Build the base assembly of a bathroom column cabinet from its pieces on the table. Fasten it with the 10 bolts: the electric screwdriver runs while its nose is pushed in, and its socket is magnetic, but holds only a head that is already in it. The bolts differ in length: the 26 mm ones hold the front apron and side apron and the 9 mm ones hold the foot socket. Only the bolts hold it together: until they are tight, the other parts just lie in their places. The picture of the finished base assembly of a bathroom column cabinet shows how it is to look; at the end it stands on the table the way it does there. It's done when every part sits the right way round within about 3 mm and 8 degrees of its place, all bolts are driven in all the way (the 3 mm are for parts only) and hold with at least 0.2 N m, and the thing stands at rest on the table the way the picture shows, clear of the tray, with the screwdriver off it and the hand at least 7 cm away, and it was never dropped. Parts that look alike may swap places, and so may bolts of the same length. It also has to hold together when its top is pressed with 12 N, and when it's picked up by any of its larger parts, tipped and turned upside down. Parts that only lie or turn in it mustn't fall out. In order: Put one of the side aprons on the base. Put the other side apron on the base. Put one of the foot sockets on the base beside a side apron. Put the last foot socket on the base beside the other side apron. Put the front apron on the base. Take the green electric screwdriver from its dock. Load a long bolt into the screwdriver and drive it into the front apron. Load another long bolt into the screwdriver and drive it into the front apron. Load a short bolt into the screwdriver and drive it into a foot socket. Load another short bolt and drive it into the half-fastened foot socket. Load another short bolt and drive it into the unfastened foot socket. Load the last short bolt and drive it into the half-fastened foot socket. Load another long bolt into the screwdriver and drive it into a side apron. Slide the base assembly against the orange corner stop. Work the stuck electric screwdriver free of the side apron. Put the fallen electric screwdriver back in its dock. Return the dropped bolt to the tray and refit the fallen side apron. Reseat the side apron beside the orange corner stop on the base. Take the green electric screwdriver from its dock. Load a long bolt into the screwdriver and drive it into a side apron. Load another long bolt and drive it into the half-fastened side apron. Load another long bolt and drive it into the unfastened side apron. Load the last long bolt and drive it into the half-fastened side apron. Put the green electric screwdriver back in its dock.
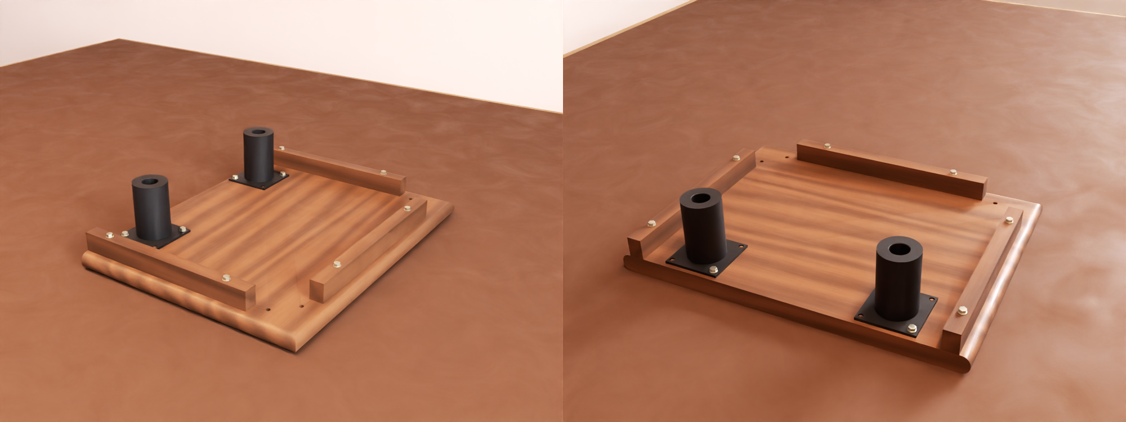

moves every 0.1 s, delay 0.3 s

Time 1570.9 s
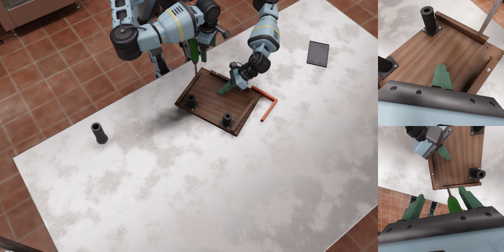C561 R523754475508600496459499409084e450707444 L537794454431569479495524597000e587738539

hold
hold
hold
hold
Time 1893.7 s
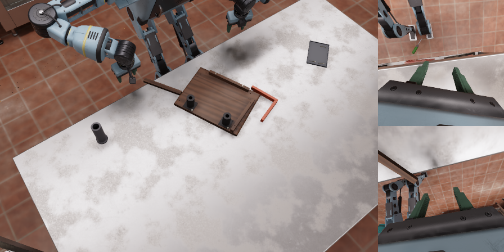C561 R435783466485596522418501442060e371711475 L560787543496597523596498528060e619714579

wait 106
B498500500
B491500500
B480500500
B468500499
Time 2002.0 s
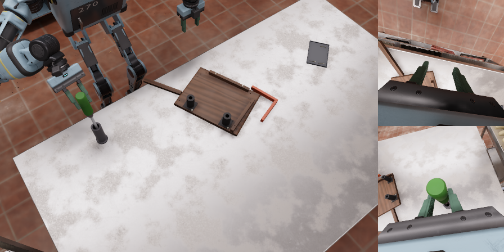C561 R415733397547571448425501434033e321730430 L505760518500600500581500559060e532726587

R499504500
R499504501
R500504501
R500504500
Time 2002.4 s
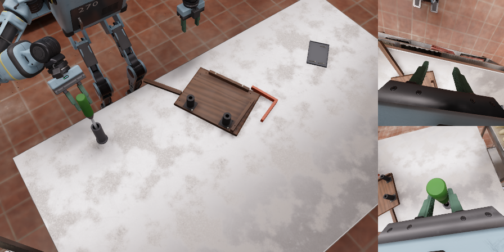C561 R414735396547571448425501434033e320731430 L505760518500600500581500559060e532726587

R500503500
R500503500
R500503500
R500503500
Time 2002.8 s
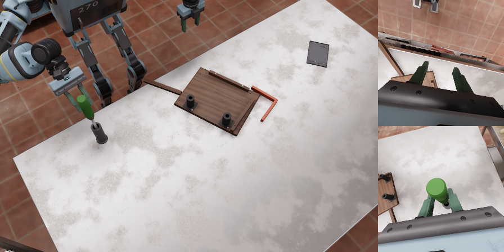C561 R414737396547571448425501434033e320732431 L505760518500600500581500559060e532726587

R500502501
hold
hold
hold
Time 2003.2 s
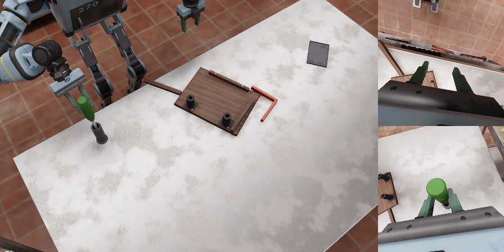C561 R414738396547571448425501434033e319732431 L505760518500600500581500559060e532726587

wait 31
R500502500
R500507500
R500512501
R499514501
R499514500
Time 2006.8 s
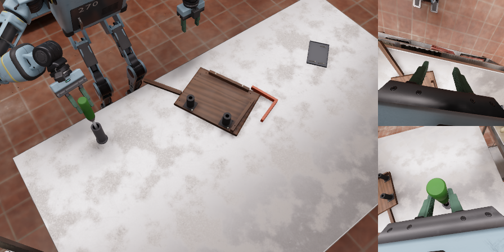C561 R414740396547571448425501434033e319733431 L505760518500600500581500559060e532726587

R500515500
R500513500
R499509500
R499504500
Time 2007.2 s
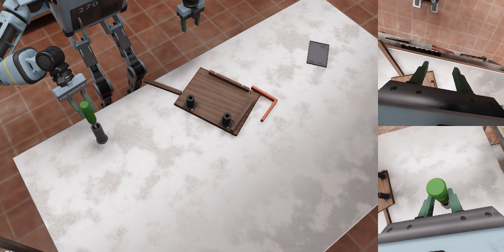C561 R414747397547571448425501434033e317735433 L505760518500600500581500559060e532726587

hold
R500500501
hold
hold
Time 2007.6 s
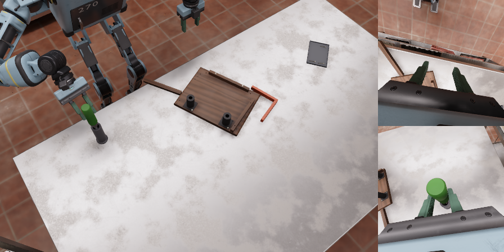C561 R414750396547571448425501434033e316736433 L505760518500600500581500559060e532726587

hold
R500500500
R500502499
R500504499
R500504500
R500504500
R500503500
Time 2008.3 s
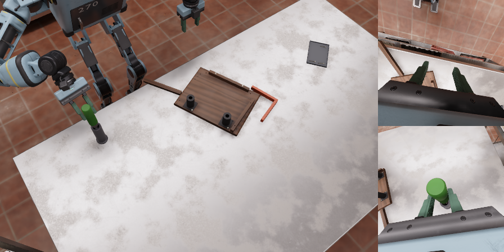C561 R414751396547571448425501434033e316737434 L505760518500600500581500559060e532726587

R499503500
R499503501
R500503501
R501502501
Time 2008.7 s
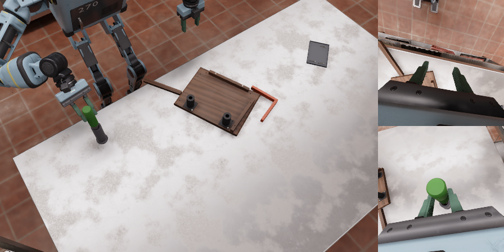C561 R414753396547571448425501434033e315737434 L505760518500600500581500559060e532726587

R501503500
R500503500
R499504500
R500499500
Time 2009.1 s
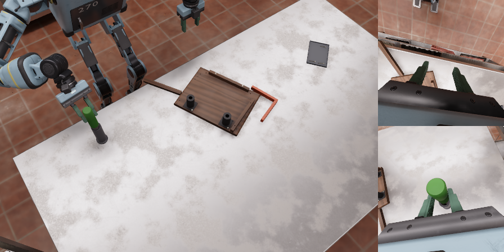C561 R414754396547571448425501434033e315738434 L505760518500600500581500559060e532726587

hold
hold
hold
hold
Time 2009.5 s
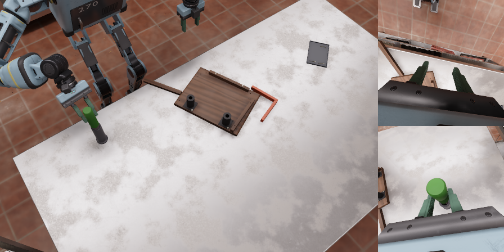C561 R414754396547571448425501434033e315738434 L505760518500600500581500559060e532726587

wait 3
R500500499
R502500499
R502501500
R501501502
R500500503
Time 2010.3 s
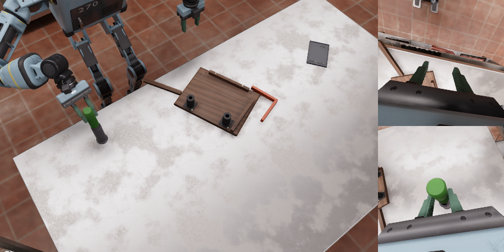C561 R414754396547572448425501434033e316738434 L505760518500600500581500559060e532726587

R499500502
R497501501
R497500500
R497500498
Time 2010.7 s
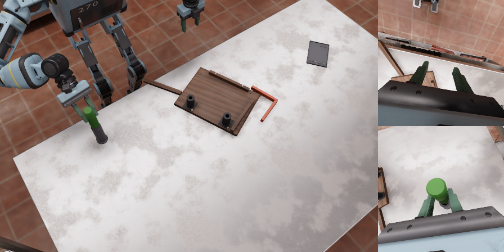C561 R415754397547571447425500434033e315738434 L505760518500600500581500559060e532726587

R499500497
R501500497
R502500497
R502500499
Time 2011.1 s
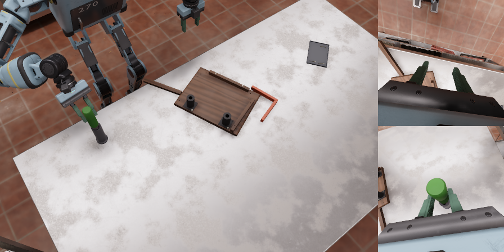C561 R414754396547571448425501434033e314738435 L505760518500600500581500559060e532726587

R502500501
hold
R500500501
hold
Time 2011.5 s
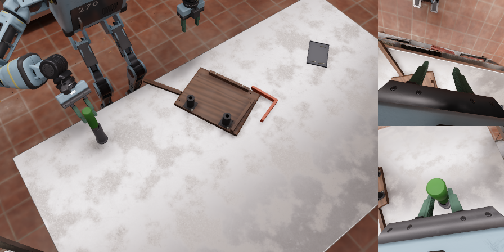C561 R414754396546572448425501434033e315738434 L505760518500600500581500559060e532726587

hold
hold
hold
hold
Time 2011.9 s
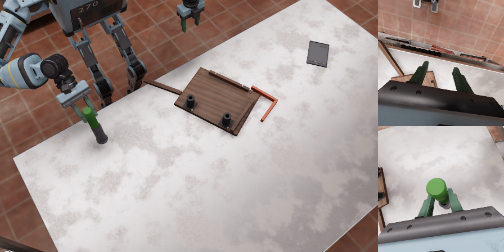C561 R414754396547571447425501434033e315738434 L505760518500600500581500559060e532726587

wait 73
R501500500500500500529
hold
hold
hold
R499500500
hold
R499499501
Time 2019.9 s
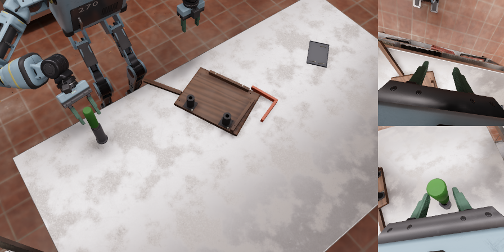C561 R414754396547571447425500434062e315738434 L505760518500600500581500559060e532726587

R497496504
R494490508
R489482512
R486478515
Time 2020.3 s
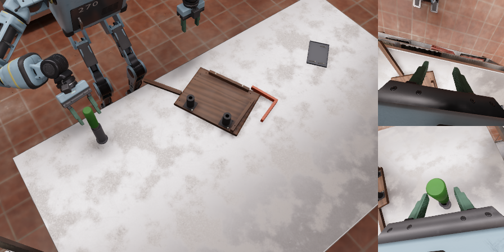C561 R414754397547571447425501434062e315737434 L505760518500600500581500559060e532726587

R486479518
R489481521
R496485528
R503490532
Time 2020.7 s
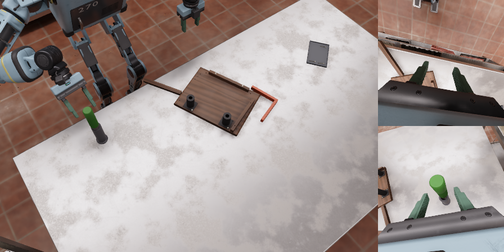C561 R409746402547571447425501434062e310733435 L505760518500600500581500559060e532726587

R507494529
R507497522
R505499514
R504499508
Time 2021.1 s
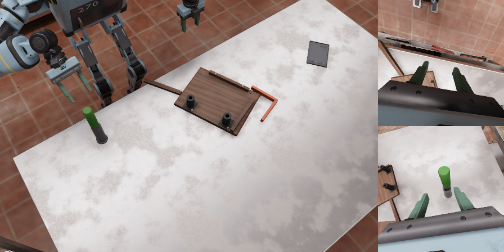C561 R408740415547571447425500434062e313732434 L505760518500600500581500559060e532726587

R502500504
hold
R500500500
hold
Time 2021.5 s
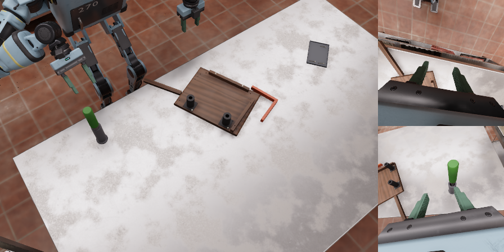C561 R410739421546571447425500434062e316733432 L505760518500600500581500559060e532726587

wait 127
B499502500
B497506500
B494512500
B491518500
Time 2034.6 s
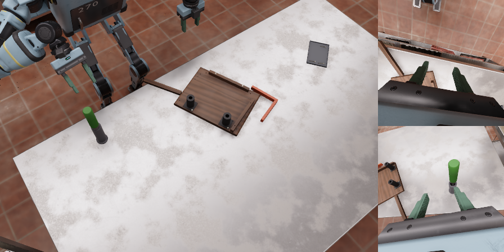C561 R410740421546571447425500434062e316733432 L505760518500600500581500559060e532726587

B489523500
B487527500
B485530500
B484533501
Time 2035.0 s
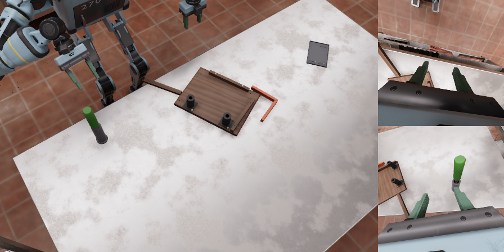C561 R414739428546571447425500434062e320733440 L509760525500600500581500559060e536726594

B483534501
B483535500
B483534500
B484532500
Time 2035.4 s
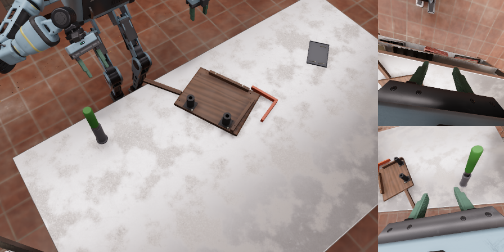C561 R422739442547571447425500434062e328733454 L516760540500600500581500559060e543726609

B485529500
B487526500
B490522500
B492517500
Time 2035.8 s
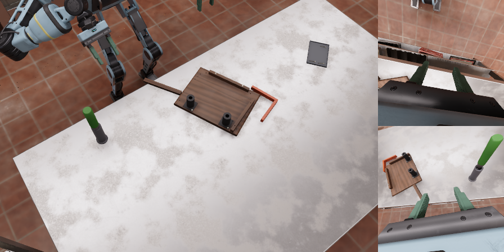C561 R429739457546571447425500434062e335733468 L524760554500600500581500559060e551726623

B494511500
B497505500
hold
hold
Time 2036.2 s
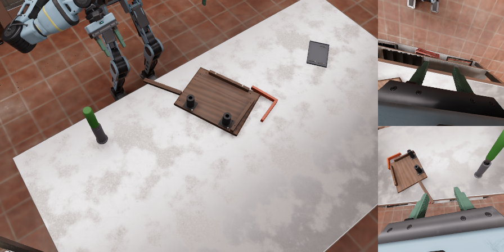C561 R433739464546571447425500434062e340733476 L528760562500600500581500559060e555726631

hold
hold
hold
hold
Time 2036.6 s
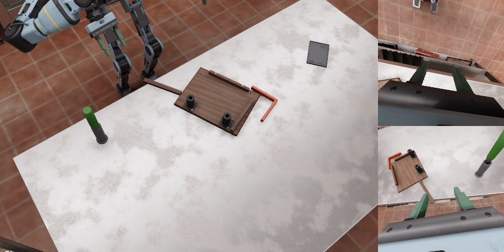C561 R433739464546571447425500434062e340733476 L528760562500600500581500559060e555726631

hold
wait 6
R500502500501502499500
R501505501504505497500
R502510502509511493497
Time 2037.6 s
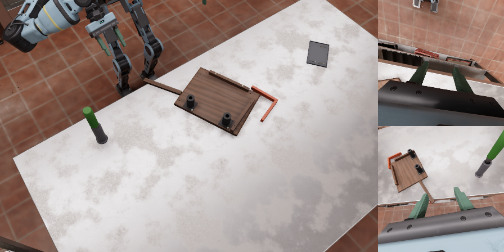C561 R433739464546571447425500434062e340733476 L528760562500600500581500559060e555726631

R503515503515518489507
R503518505518522486500
R503520506520524485500
R503521506520524485495
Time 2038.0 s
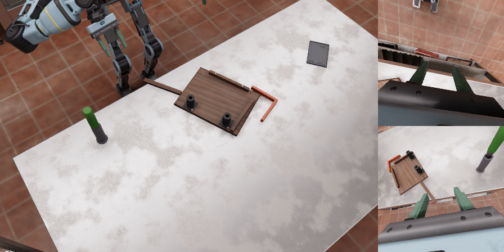C561 R434743465545573449418513445059e341736476 L528760562500600500581500559060e555726631

R505521506520524485500
R506521506520525485500
R506520506520525485500
R505520505520524485496
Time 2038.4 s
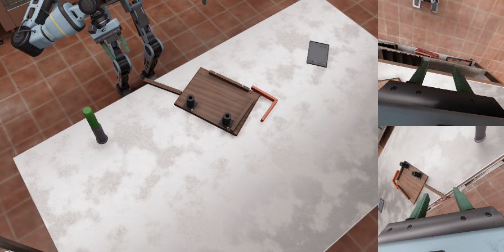C561 R435752468544578455411543486054e343745479 L528760562500600500581500559060e555726631

R504520505520524485500
R504520506520525485500
R505520506520525485500e501527519
R506519506520524485495
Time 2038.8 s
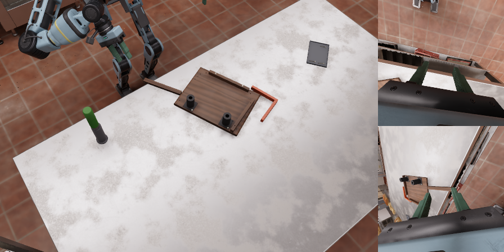C561 R438761470547580463426558534050e344754484 L528760562500600500581500559060e555726631

R505518506520524484500
R505518505520525485500
R506519505520525485500
R507519505520525485500
